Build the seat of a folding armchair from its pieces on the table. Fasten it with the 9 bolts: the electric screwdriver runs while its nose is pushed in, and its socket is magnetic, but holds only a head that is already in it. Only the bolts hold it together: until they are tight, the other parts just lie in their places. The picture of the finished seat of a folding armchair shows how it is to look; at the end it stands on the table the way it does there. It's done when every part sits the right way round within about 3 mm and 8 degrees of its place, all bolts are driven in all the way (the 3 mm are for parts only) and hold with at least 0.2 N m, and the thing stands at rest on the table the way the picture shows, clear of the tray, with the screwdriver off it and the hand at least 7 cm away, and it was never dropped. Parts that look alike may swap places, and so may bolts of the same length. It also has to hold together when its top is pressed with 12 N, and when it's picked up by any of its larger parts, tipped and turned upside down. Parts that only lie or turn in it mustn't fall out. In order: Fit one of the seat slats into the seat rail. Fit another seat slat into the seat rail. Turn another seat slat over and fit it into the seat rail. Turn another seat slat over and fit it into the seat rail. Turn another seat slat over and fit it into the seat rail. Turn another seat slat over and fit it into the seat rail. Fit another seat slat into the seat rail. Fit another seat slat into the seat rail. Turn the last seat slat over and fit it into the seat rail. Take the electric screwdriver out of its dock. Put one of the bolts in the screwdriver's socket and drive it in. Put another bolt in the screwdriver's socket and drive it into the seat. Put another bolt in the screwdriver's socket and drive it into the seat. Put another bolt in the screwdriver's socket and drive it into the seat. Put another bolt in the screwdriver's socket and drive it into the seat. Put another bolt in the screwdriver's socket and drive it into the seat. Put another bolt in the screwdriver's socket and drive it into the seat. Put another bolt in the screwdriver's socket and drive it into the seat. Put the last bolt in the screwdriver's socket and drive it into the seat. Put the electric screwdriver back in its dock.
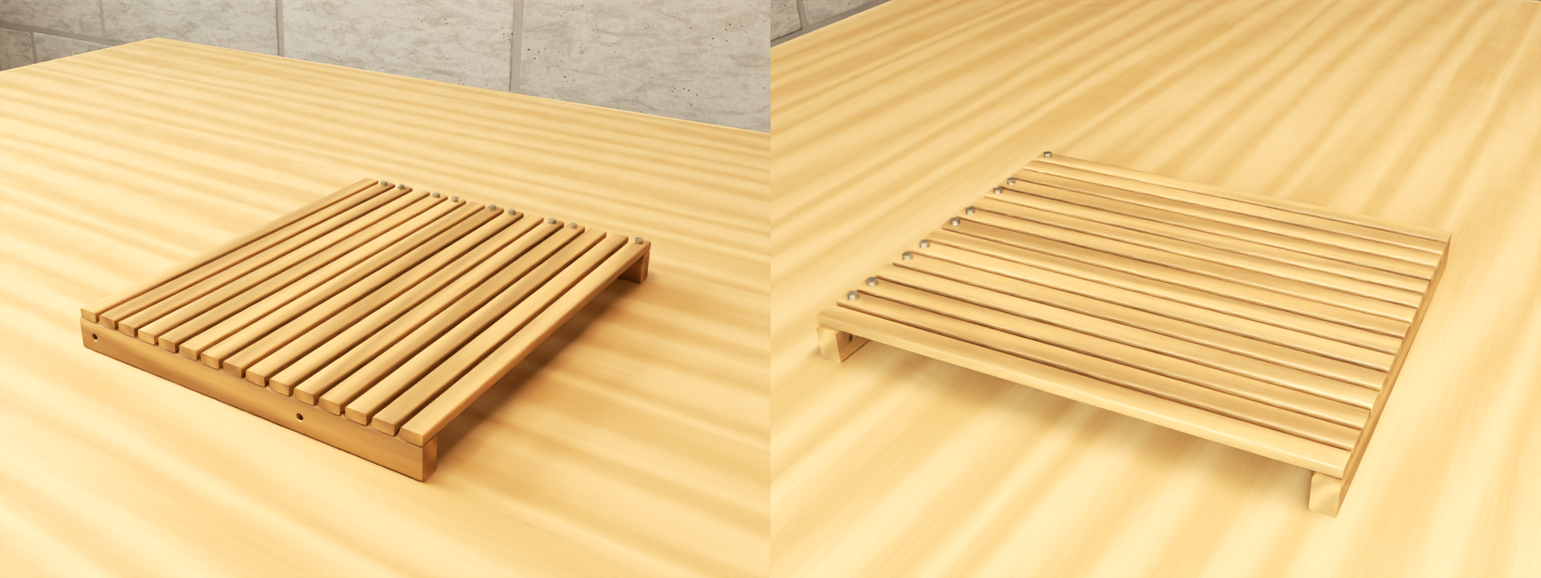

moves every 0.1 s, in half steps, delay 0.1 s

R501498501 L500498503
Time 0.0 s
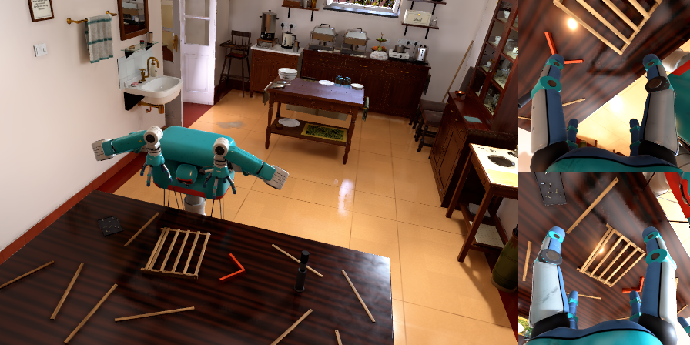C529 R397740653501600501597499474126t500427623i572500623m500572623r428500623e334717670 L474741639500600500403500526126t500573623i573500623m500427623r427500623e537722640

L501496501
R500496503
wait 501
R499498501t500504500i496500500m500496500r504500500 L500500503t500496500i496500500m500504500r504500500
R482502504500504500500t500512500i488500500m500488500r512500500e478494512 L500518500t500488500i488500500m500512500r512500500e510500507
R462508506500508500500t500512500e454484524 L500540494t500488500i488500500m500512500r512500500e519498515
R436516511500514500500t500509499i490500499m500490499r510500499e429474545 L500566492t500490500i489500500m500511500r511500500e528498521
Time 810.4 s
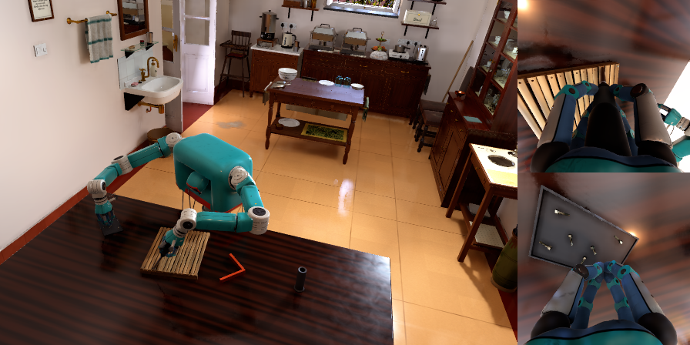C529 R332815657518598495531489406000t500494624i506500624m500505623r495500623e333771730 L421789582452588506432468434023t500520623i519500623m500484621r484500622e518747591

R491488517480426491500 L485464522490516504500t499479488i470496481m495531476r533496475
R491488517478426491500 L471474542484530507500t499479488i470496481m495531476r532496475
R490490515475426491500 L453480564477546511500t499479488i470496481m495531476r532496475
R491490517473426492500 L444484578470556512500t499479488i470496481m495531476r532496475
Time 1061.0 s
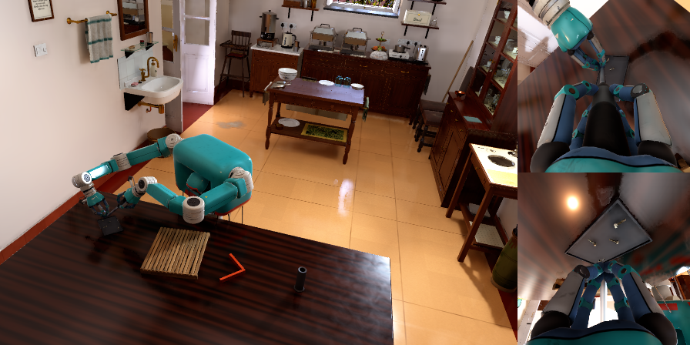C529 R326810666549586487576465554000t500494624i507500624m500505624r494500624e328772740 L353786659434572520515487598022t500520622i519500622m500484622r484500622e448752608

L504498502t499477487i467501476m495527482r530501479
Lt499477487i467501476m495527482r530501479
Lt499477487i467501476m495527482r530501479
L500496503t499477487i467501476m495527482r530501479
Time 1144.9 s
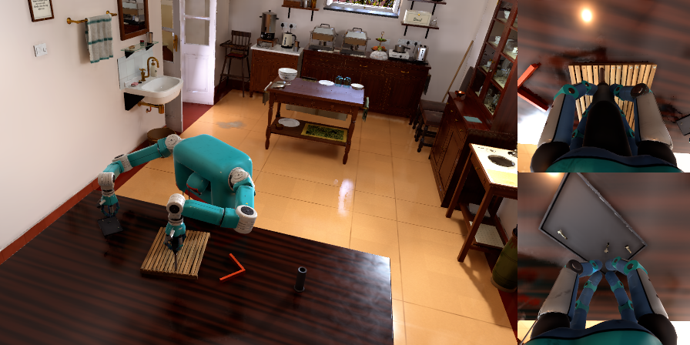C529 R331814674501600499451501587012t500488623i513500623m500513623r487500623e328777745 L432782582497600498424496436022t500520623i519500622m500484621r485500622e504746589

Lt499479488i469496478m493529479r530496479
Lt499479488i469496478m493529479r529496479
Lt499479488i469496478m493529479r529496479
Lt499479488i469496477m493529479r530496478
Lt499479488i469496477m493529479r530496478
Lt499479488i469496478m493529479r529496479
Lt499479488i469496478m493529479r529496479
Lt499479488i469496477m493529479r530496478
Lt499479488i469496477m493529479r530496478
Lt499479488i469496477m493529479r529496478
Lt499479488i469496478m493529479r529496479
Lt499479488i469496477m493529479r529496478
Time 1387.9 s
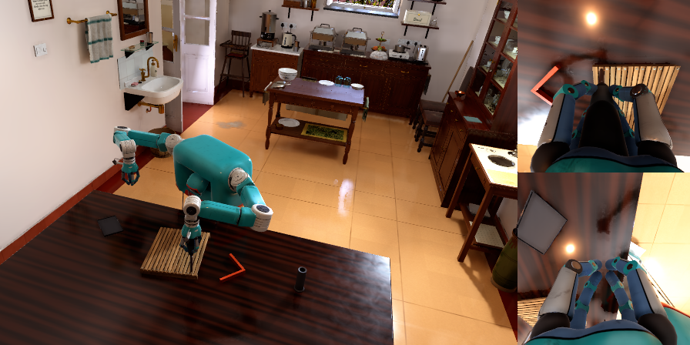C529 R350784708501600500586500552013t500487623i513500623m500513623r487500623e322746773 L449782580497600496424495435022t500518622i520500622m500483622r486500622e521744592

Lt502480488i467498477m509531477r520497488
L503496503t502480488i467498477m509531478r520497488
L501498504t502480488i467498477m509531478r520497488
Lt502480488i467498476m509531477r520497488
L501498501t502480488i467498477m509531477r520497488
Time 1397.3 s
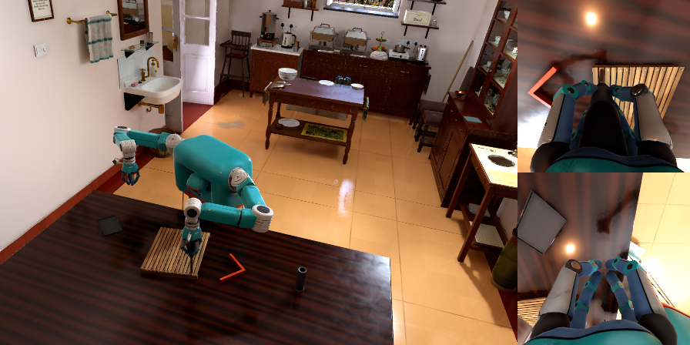C529 R350784708501600500586500552013t500487623i513500623m500513623r487500623e322746773 L449785581497600496424495435022t500518622i520500622m500483622r486500622e521745592

L500506500t502480489i467498477m509530479r519497489
L500506500t502480488i467498476m509530479r519497489
Lt502480488i467498476m509530479r519497489
L503508500t502480488i467498476m509530479r519497489
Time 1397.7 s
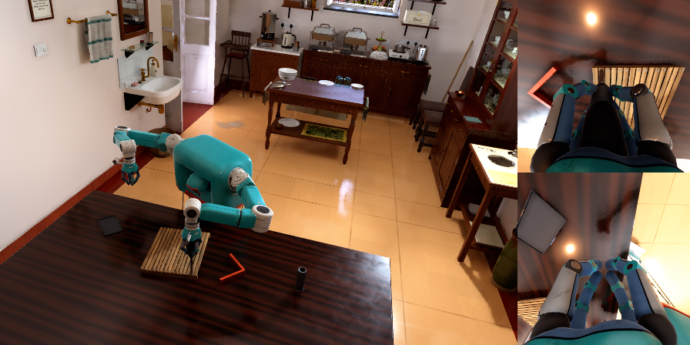C529 R350784708501600500586500552013t500487623i513500623m500513623r487500623e322746773 L449786581497600496424495435022t500518622i519500622m500483622r486500622e521746592

Lt502480488i467498476m509530479r519497489
Lt502480488i467498476m509530479r519497489
L501508501t502480488i467498476m509530479r519497489
Lt502480488i467498476m509530479r519497489
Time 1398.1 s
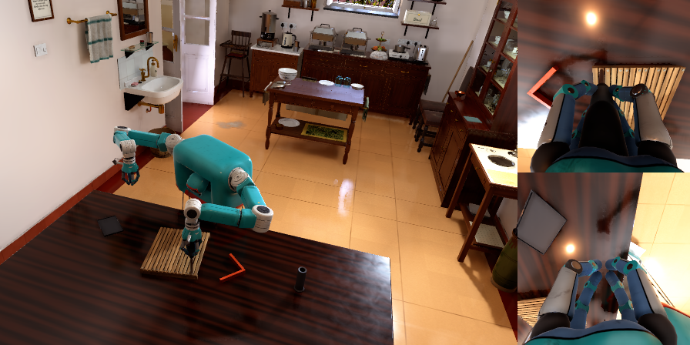C529 R350784708501600500586500552013t500487623i513500623m500513623r487500623e322746773 L449786581497600496424495435022t500518622i519500622m500483622r486500622e521746592

L499508501t502480488i467498476m509530479r519497489
Lt502480488i467498476m509530479r519497489
Lt502480488i467498476m509530479r519497489
Lt502480488i467498476m509530479r519497489
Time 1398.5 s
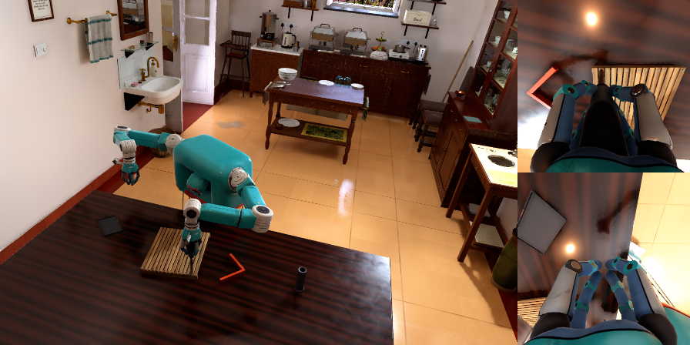C529 R350784708501600500586500552013t500487623i513500623m500513623r487500623e322746773 L449787581497600496424495435022t500518622i520500622m500483622r486500622e521746592

L503508500t502480488i467498476m509530479r519497489
Lt502480488i467498476m509530479r519497489
Lt502480488i467498476m509530479r519497489
Lt502480488i467498476m509530479r519497489
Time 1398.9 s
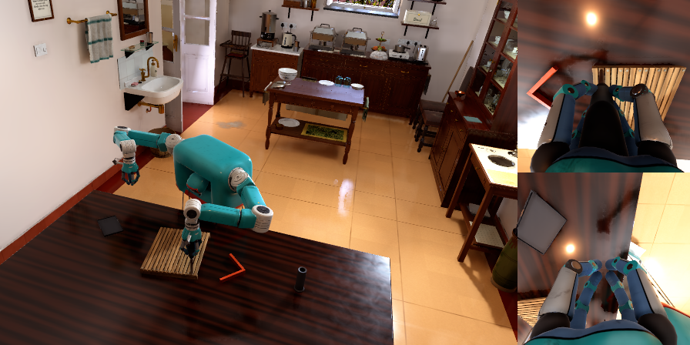C529 R350784708501600500586500552013t500487623i513500623m500513623r487500623e322746773 L449787581497600496424495435022t500518622i519500622m500483622r486500622e521746592

Lt502480488i467498476m509530479r519497489
Lt502480488i467498476m509530479r519497489e500516500
Lt502480488i467498476m509530479r519497489
Lt502480488i467498476m509530479r519497489
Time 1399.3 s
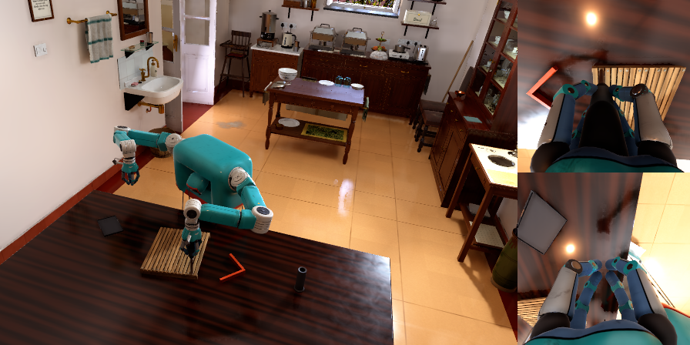C529 R350784708501600499586500552013t500487623i513500623m500513623r487500623e322745773 L449787581497600496424495435022t500518622i519500622m500483622r486500622e521747592

L503508503499500501500t502480488i467498476m509530479r519497489
L505510506497500506500t502480488i467498476m509530479r519497489
L510510507496500507500t502480488i467498476m509530479r519497489
L510512507494500505500t502480488i467498476m509530479r519497489
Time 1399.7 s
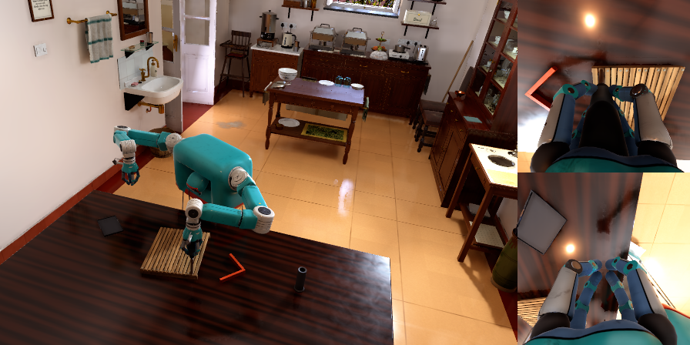C529 R350784708501600499586500552013t500487623i513500623m500513623r487500623e322745773 L450787581495600494424492436022t500518622i520500622m500483622r486500622e523747592

L505512506496500504500t502480488i467498476m509530479r519497489
Lt502480488i467498476m509530479r519497489
Lt502480488i467498476m509530479r519497489
Lt502480488i467498476m509530479r519497489
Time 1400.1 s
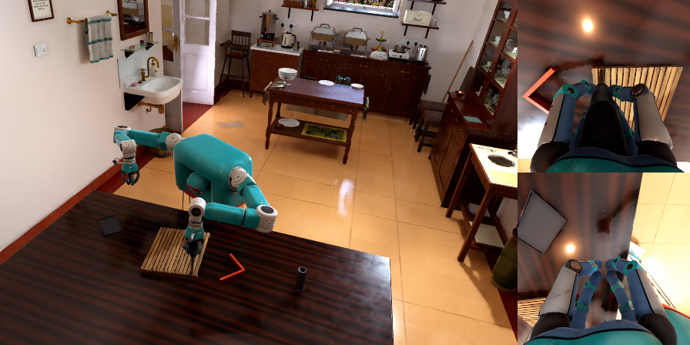C529 R350784708501600499586500552013t500487623i513500623m500513623r487500623e322745773 L451787582492599490424488436022t500518622i519500622m500483622r486500622e526746593

Lt502480488i467498476m509530479r519497489
Lt502480488i467498476m509530479r519497489
Lt502480488i467498476m509530479r519497489
L501512499t502480488i467498476m509530479r519497489
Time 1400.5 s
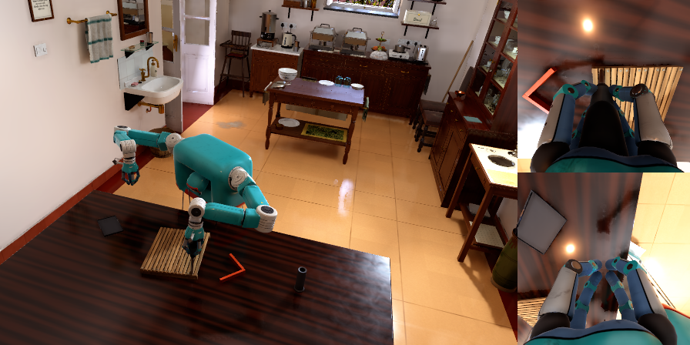C529 R350784708501600499586500552013t500487623i513500623m500513623r487500623e322745773 L451787582492599491424488436022t500518622i519500622m500483622r486500622e526746593

Lt502480488i467498476m509530479r519497489
Lt502480488i467498476m509530479r519497489
Lt502480488i467498476m509530479r519497489
Lt502480488i467498476m509530479r519497489
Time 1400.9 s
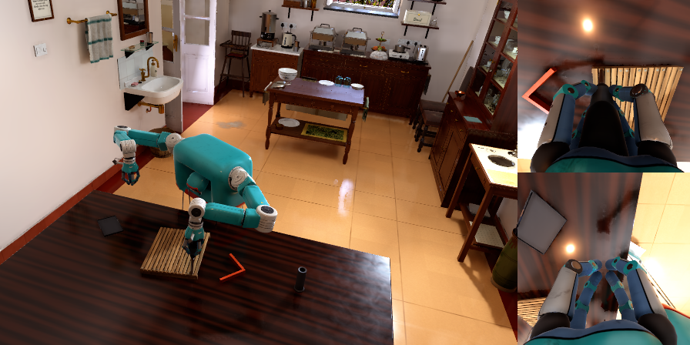C529 R350784708501600499586500552013t500487623i513500623m500513623r487500623e322745773 L451787582492599491424488436022t500518622i519500622m500483622r486500622e526746593

Lt502480488i467498476m509530479r519497489
Lt502480488i467498476m509530479r519497489
Lt502480488i467498476m509530479r519497489
Lt502480488i467498476m509530479r519497489
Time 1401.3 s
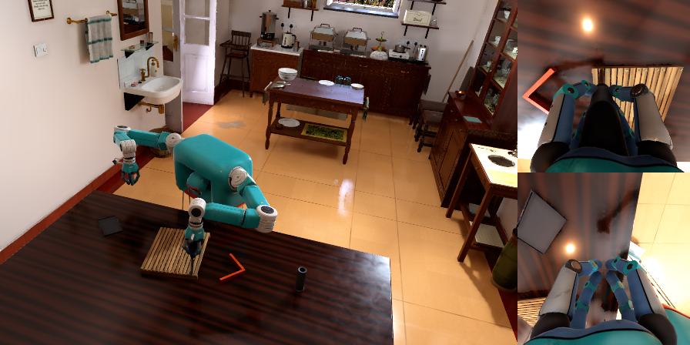C529 R350784708501600499586500552013t500487623i513500623m500513623r487500623e322745773 L451787582492599491424488436022t500518622i519500622m500483622r486500622e526747593

Lt502480488i467498476m509530479r519497489
L500512500t502480488i467498476m509530479r519497489
Lt502480488i467498476m509530479r519497489
Lt502480488i467498476m509530479r519497489
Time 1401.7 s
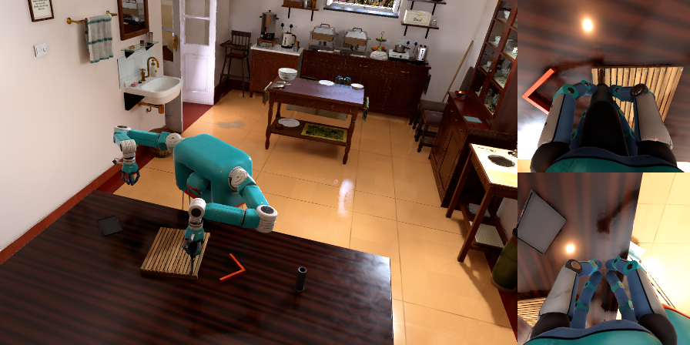C529 R350784708501600499586500552013t500487623i513500623m500513623r487500623e322745773 L451788582492599491424488436022t500518622i519500622m500483622r486500622e526747593

Lt502480488i467498476m509530479r519497489
Lt502480488i467498476m509530479r519497489
Lt502480488i467498476m509530479r519497489
Lt502480488i467498476m509530479r519497489
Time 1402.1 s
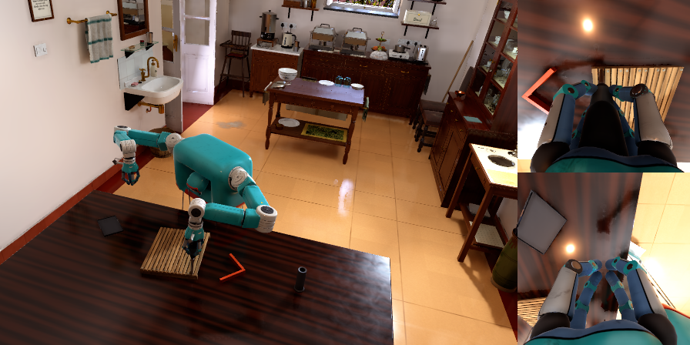C529 R350784708501600499586500552013t500487623i513500623m500513623r487500623e322745773 L451788582492599491424488436022t500518622i520500622m500483622r486500621e526747593

Lt502480488i467498476m509530479r518497489
Lt502480488i467498476m509530479r519497489
Lt502480488i467498476m509530479r519497489
L501512499t502480488i467498476m509530479r519497489
